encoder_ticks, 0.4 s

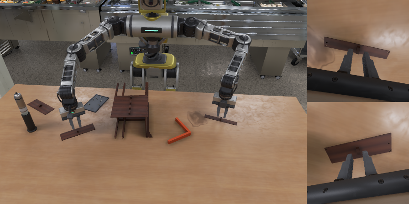R joints 74 37 -83 49 82 -80 -20, 570 -344 43, -1 0 -100, 54 -84 0, 24. L joints 68 70 -85 93 81 -75 6, 423 399 40, 0 0 -100, 31 95 0, 24. Torso joints 378. Base. Camera 1437 143 888, -79 -8 -61, -9 100 -1
2893,2468,1100,2610,2984,1140,1819,24,2816,2843,1085,3109,2973,1199,2121,24,378,0,0,2048

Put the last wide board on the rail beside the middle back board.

2893,2468,1100,2610,2984,1140,1819,24,2788,2836,1077,3097,2957,1238,2123,24,378,0,0,2048
